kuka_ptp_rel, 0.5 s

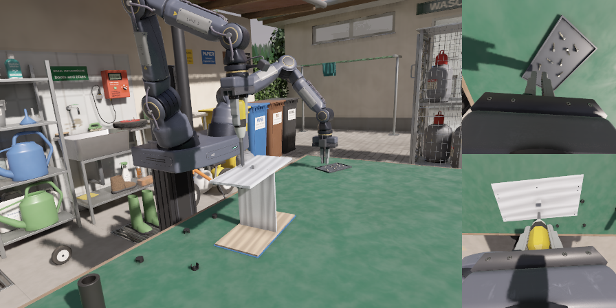R joints -8 16 -1 105 -22 64 12, 419 -217 334, 0 0 -100, 9 -100 0, 33. L joints 59 52 25 90 -56 40 -88, 402 479 39, 0 -3 -100, 100 5 0, 10. Torso joints 595. Base. Camera 929 -908 436, -61 76 -23, 79 61 -7

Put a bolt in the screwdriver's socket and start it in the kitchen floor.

R: PTP_REL {A1 0.06, A2 0.47, A3 -0.07, A4 0.20, A5 -0.10, A6 -0.65, A7 0.16}
R: GRIP(0.0)
L: PTP_REL {A1 -0.03, A2 0.02, A3 0.01, A4 -0.05, A5 0.02, A6 0.05, A7 0.00}
L: GRIP(9.9)
